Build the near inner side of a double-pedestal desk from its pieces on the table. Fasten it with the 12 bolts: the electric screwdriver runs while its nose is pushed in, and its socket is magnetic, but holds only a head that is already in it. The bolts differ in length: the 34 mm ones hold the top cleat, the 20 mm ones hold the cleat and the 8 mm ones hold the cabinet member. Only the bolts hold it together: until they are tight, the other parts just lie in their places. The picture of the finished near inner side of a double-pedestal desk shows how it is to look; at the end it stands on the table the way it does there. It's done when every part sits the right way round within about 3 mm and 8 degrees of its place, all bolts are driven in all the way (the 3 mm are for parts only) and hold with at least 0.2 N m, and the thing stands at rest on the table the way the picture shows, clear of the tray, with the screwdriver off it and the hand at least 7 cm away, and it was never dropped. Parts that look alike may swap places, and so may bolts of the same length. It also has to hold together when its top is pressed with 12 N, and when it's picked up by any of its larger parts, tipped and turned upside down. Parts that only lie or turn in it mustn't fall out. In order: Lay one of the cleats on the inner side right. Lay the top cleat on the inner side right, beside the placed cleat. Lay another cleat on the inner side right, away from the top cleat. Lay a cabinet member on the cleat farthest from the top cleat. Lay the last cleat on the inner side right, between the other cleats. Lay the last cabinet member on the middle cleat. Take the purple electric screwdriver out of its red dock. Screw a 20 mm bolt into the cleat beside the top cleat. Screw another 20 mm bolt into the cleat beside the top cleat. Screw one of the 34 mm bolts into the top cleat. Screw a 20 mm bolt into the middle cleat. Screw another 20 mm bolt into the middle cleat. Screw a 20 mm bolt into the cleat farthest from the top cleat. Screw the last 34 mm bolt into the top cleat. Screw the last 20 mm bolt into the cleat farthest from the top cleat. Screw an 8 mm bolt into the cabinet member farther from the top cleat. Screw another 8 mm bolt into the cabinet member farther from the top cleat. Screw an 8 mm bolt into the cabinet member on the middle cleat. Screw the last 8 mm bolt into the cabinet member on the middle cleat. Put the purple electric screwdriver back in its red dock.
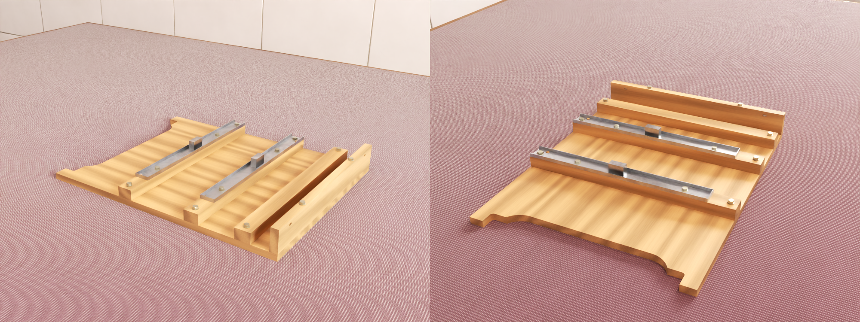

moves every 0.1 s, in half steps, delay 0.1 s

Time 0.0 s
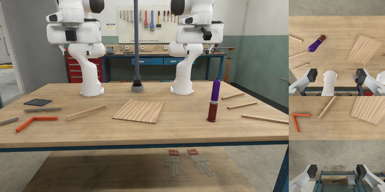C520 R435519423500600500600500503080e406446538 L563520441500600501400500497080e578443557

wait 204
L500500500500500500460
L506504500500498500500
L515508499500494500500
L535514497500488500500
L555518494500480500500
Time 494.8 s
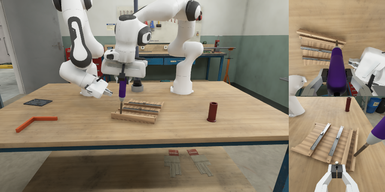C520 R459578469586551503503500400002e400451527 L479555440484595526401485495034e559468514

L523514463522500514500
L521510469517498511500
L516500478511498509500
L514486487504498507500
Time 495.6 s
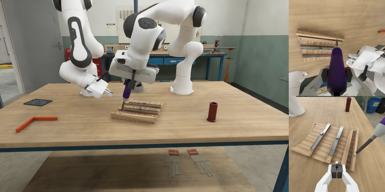C520 R459578469586551503504500400002e399451526 L487552435471588537404472491034e566466514

R508500499 L530452581475494508500
R519504500 L531450585475494507500
R539510504 L534452586473494507500
R558516503 L530454587475496507500
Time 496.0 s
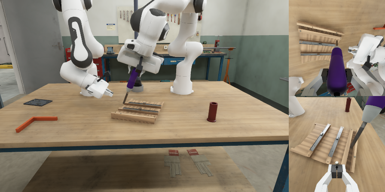C520 R461578469586551503504500400002e400452525 L493542452464591518407464493034e569448541

R571518503 L531460578477496506500
R570520501 L529464566480496505500
R556514502 L523474549486498503500
R536510500 L515482531492498503500
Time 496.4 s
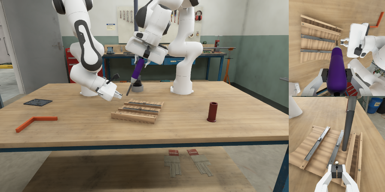C520 R474582469586551503504500400002e402455519 L499535466459591503409459496034e569443563

R516504499 L505490515496500501500
hold
L498496501500500500500
hold
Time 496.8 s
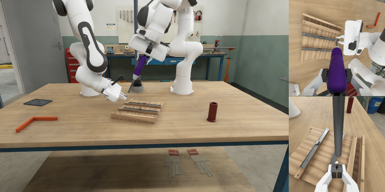C520 R478583469586551503504500400002e404457517 L500533470458591498409458497034e569443571

R500500500
L500498500
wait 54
R500498500500500500505
R500496500
R500494500
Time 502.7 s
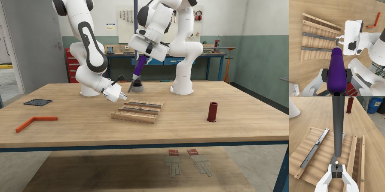C520 R478583469586551503503500400002e404456517 L500533470458591499409458497034e569443571

R502490499
R506486498
R508486499
R508486499
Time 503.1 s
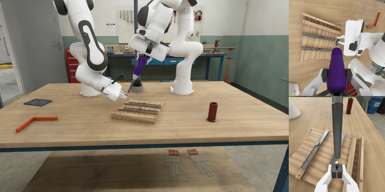C520 R479580469586551503503500400002e404455519 L500533470458591499409458497034e569443571

R506484500
R504486501
R504488501
R504488501
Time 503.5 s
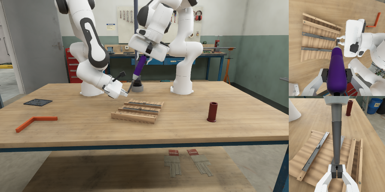C520 R480578469586551503503500400002e405454522 L500533470458591499409458497034e569443571

R506488500
R506490500
R506490500
hold
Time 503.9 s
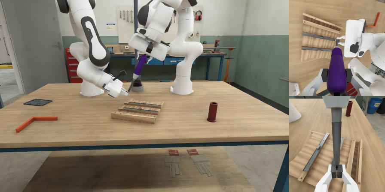C520 R481576469586551503503500400002e406453523 L501532470458591499409458497034e569443571

hold
hold
hold
R500498500
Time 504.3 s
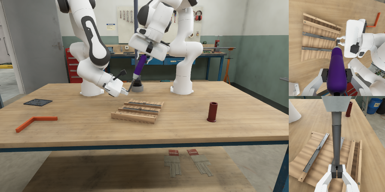C520 R481576469586551502503500400001e406453523 L501532470458591499409458497033e569443571

R500500500500500500490
R500502500
R500502500
R500502500500500500505
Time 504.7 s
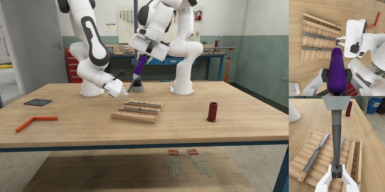C520 R481577469586551502503500400002e406453523 L501532470458591499409458497033e569443571

hold
hold
hold
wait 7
Re519498506
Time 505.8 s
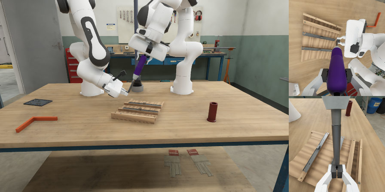C520 R481577469586551502503500400002e405453522 L501533470458591499409458497033e569443571

hold
hold
hold
hold
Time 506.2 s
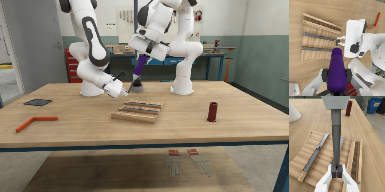C520 R481577469586551502503500400002e408453523 L501533470458591499409458497033e569443571

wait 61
R502500499499500498514
R502500499499500498508
hold
hold
hold
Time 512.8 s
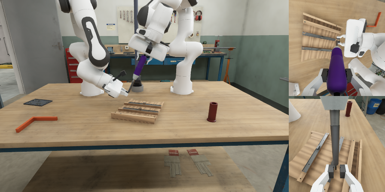C520 R481577469586551502503499400010e408453523 L501533470459591499409459497033e569443571

hold
R498498501
hold
R494496500
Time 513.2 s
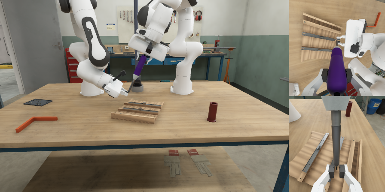C520 R481577469586551502503499400010e408453523 L500533470458591499409458497033e569443571

R485492501
R475488496503500501500
R465484491503502503500
R456490481504504505500 L508500497499500498500
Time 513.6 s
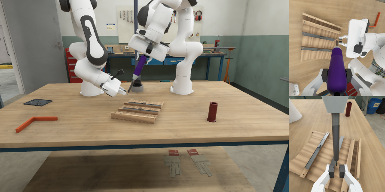C520 R477575469586551503503501400010e407452525 L500533470458591499409458497033e569443571

R450500466507508508500 L514504493499500492500
R444512447513514513500 L526512489501500485500
R436516431517518518500 L537518485501500478500
R429516423519520519500 L549520481501500472500
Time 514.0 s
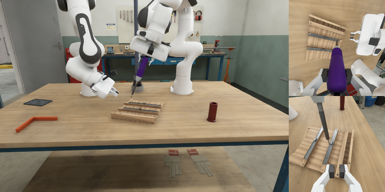C520 R466575460582557500495507400010e405451526 L504535469466594499406466497033e569443569

R425516424517522519500 L555522481500500468500
R419516430517522518500 L557526481500500468500
R416514440517522518500 L553530482500500470500
R409514451517522518500 L543530483502500476500
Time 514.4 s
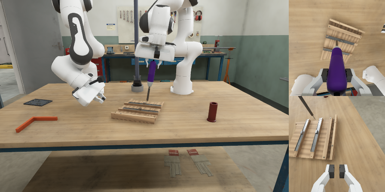C520 R447579443572569496476520405010e400455520 L517541464491600500400491497033e569443564

R406512465514522516500 L530528488501500483500
R399516475513524514500 L517522494501500489500
R398518486513524514500 L506516498
R396518493515522514500 L502510499
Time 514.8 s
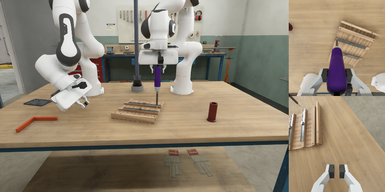C520 R427582438563577493458527413010e397455519 L521547463500600500400500496033e569444559

R394516498515522514500
R391514503513522514500
R396512510513522514500
R397510514513524514500
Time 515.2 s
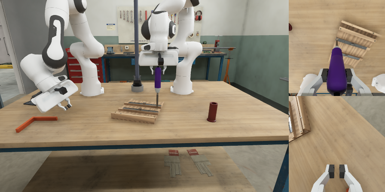C520 R407585438556583492444530423010e394456519 L522547463500600500400500496033e569444559

R396510517513524513500
R395508521513524513500
R398508530515524512500
R405508539512524511500
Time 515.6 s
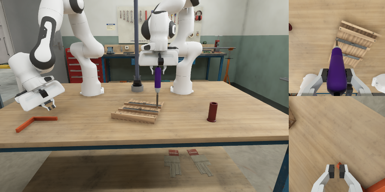C520 R383587443545589492427532440010e389455520 L522547463500600500400500496033e569444559

R405508545512524511500
R410506552512524511500
R414504557513524513500
R417506560512524511500
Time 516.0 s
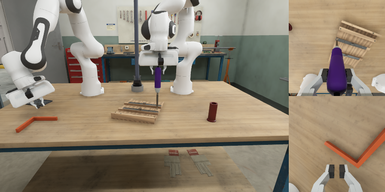C520 R364588453537593492415530456010e386454524 L522547463500600500400500496033e569444559

R418508564512526511500
R420508570512526511500
R426508574512526511500
R437510581512526511500
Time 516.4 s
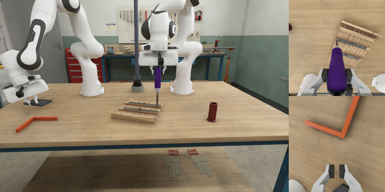C520 R349590466530595493407527473010e384453526 L522547463500600500400500496033e569444559

R449508585510526509500
R461508591510526509500
R472510596510526509500
R486512600509526508500
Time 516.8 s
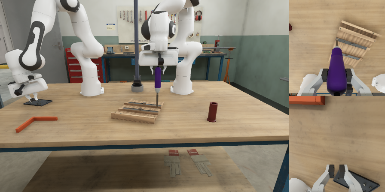C520 R338592487521598495402521496010e382450533 L522547463500600500400500496033e569444559

R493514604509526508500
R501514601511524507500
R508516597509524508500 L500498500499500498500
R509520582506522506500
